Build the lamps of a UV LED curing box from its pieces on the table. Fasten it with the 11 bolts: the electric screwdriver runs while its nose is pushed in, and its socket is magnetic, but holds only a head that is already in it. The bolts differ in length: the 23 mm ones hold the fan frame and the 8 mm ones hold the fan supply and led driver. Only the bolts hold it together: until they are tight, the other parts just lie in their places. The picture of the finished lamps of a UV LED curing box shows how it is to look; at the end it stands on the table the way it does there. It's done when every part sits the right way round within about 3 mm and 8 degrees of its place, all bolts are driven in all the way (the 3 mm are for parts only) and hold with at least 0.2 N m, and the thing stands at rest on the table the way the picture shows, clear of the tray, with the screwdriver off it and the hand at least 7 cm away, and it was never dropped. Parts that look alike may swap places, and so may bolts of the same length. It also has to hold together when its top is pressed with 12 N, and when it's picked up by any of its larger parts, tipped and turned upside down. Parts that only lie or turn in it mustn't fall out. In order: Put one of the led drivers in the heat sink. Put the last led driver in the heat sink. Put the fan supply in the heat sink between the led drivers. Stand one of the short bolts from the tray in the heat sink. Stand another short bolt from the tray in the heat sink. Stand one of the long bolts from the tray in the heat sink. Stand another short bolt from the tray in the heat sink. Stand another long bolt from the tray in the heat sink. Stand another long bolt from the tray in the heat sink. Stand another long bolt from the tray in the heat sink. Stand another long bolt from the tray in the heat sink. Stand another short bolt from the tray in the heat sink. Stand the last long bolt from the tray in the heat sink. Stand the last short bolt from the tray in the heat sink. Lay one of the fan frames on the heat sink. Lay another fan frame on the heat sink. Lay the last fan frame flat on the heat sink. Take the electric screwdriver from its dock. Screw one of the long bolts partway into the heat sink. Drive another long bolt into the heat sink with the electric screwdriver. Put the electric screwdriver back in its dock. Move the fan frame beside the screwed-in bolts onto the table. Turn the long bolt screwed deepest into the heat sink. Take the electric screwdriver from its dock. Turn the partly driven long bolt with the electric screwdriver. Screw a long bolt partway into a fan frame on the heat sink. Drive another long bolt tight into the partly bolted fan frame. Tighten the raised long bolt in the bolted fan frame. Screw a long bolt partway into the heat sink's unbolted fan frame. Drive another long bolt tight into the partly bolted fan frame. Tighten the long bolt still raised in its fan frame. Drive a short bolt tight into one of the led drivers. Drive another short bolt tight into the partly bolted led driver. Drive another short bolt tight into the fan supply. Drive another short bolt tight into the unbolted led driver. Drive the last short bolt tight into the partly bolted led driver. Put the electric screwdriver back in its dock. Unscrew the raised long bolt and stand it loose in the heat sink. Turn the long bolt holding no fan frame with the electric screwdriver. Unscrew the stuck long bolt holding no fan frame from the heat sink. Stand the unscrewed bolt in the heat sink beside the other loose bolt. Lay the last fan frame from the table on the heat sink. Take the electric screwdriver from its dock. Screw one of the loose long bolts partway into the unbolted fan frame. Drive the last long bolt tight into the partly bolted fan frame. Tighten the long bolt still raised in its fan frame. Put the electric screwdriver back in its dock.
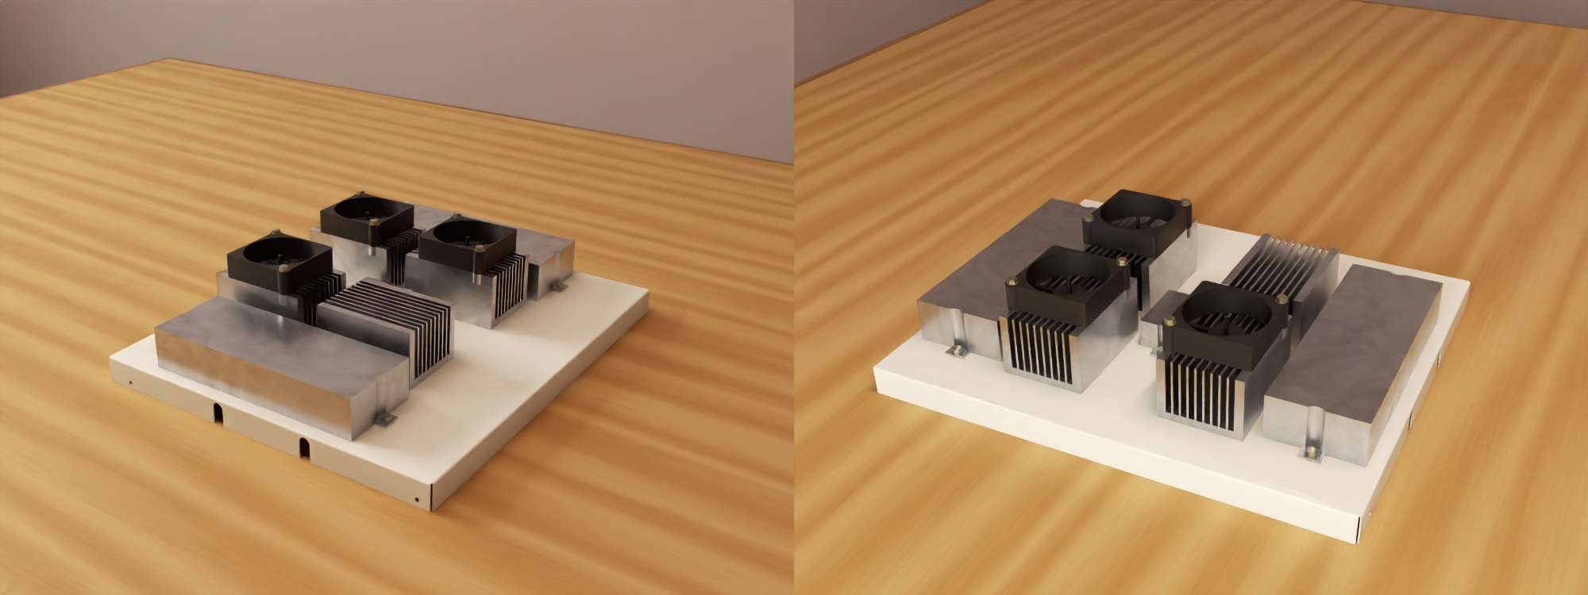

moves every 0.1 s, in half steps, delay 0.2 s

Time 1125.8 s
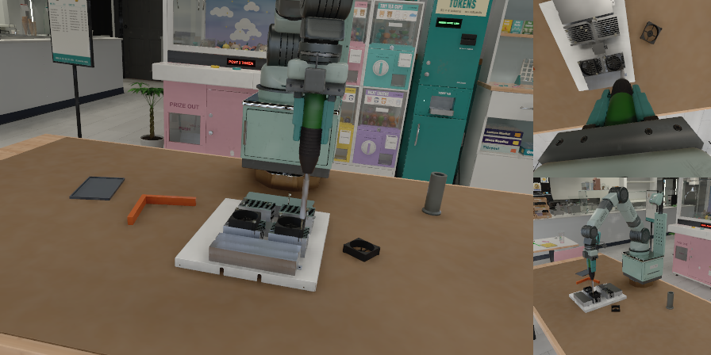C519 R521544432500600500598500479037e515438498

R503500501
hold
hold
hold
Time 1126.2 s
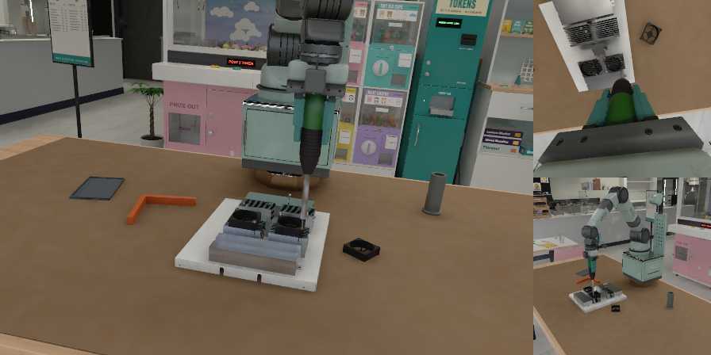C519 R521544432500600500598500479037e515438498

hold
hold
hold
hold
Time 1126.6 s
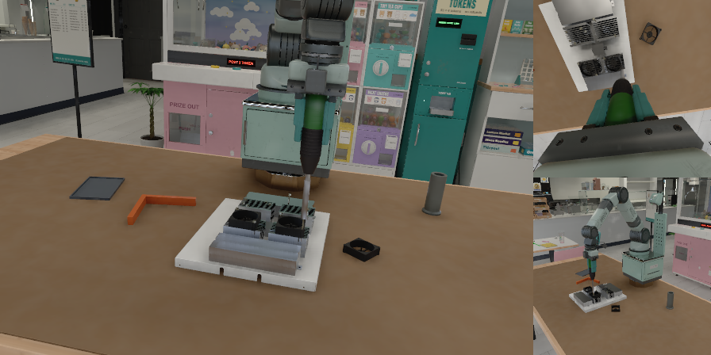C519 R521544432500600500598500479037e515438498

hold
R500500500
R500504500
R498508501
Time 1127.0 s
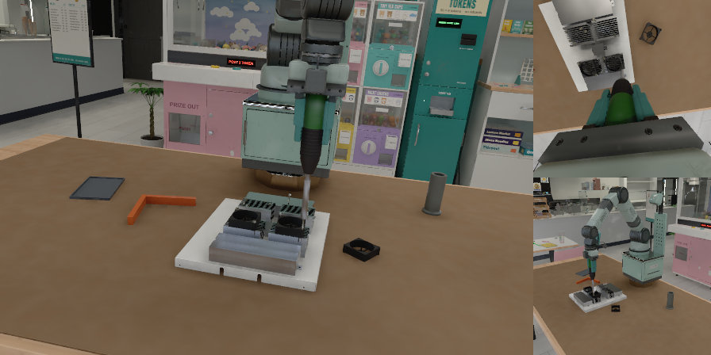C519 R521544432500600500598500479037e515438498

R497508499
R497508499
R499508498
R499508498
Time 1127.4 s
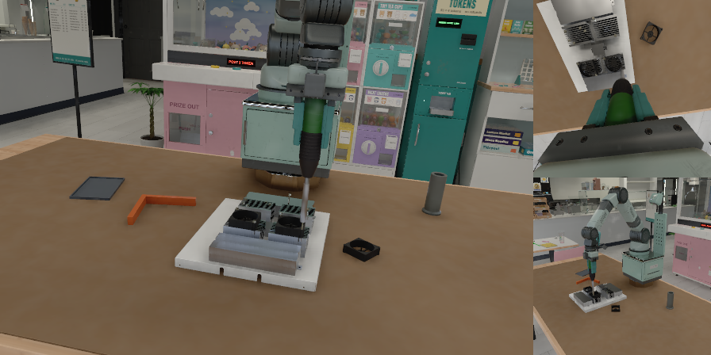C519 R521546432500600500598500479037e515438497

R499510498
R500508500
R500498500
hold
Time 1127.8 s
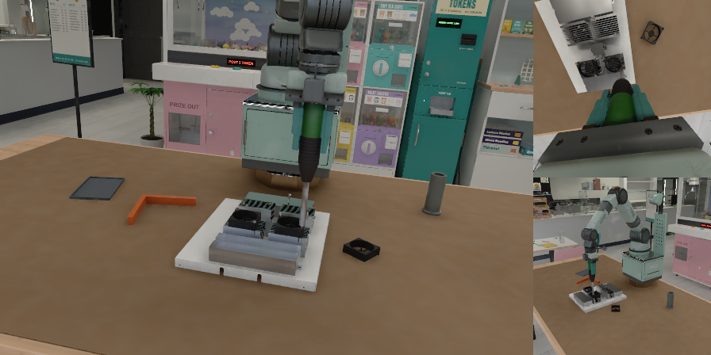C519 R521548432500600500598500479037e515439496

R500498500
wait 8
R499500498
hold
R497498499
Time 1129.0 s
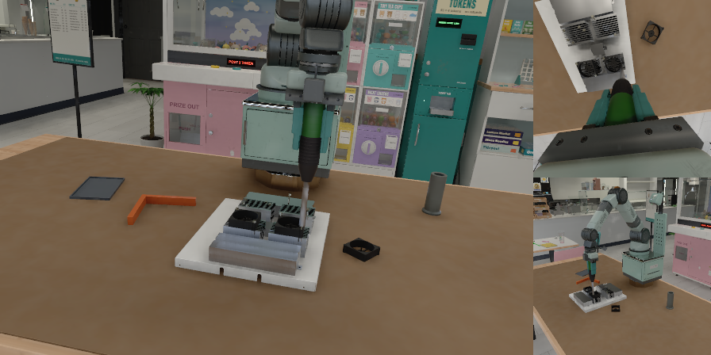C519 R521547432500600500598500479037e515439496

R497498499
R496500498
hold
hold
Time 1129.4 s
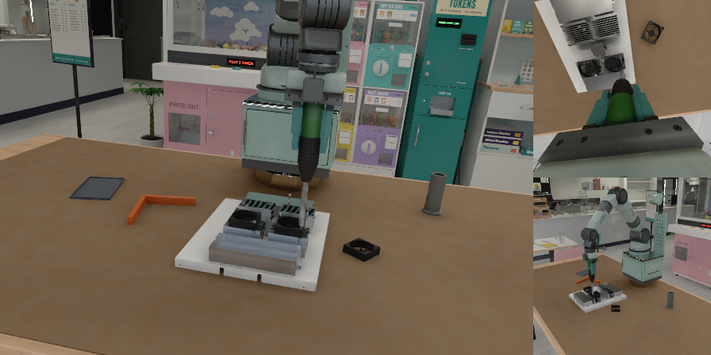C519 R521548431500600500598500479037e515439496

R500498500
hold
R501498502
hold
hold
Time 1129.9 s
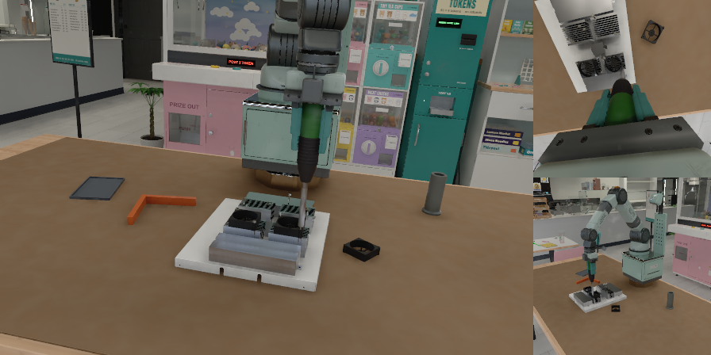C519 R520548431500600500598500479037e515439496

R500500500
hold
hold
hold
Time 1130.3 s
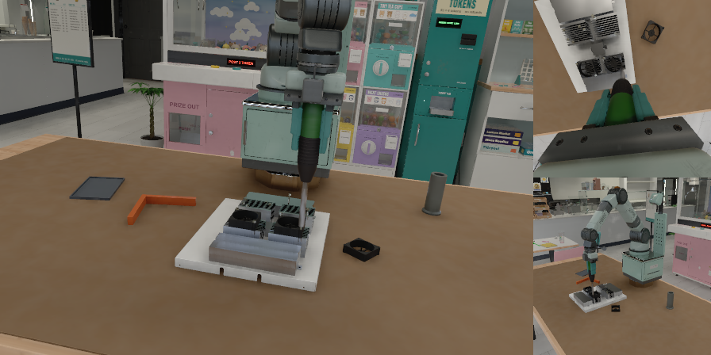C519 R521548431500600500598500479037e515439496

hold
hold
hold
hold
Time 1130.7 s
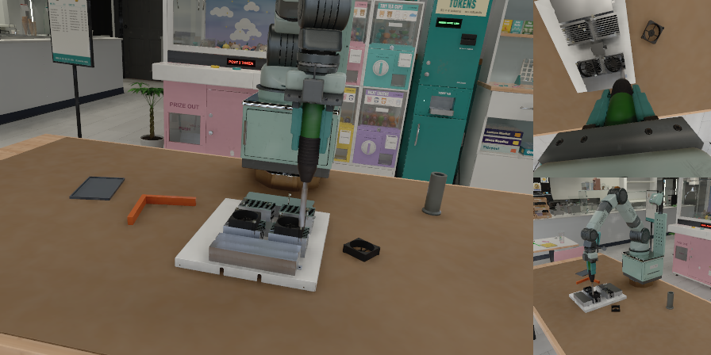C519 R521548431500600500598500479037e515439496

hold
hold
hold
hold
